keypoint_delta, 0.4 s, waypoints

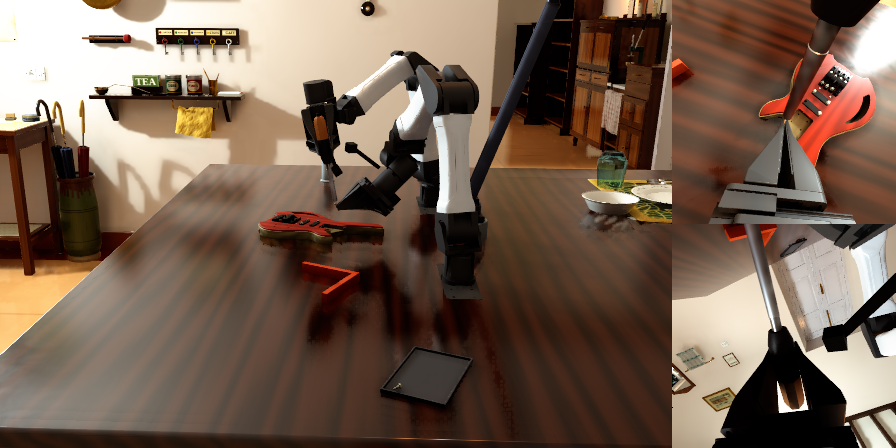R -23 283 1557, 6 6 -100, 98 -20 5, 27. L 14 416 1563, -70 70 -12, -13 4 99, 1. Camera 1262, 0 28 96, 100 -1 0

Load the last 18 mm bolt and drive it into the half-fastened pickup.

R500505500510499501491503500 L500500500501500496500500504
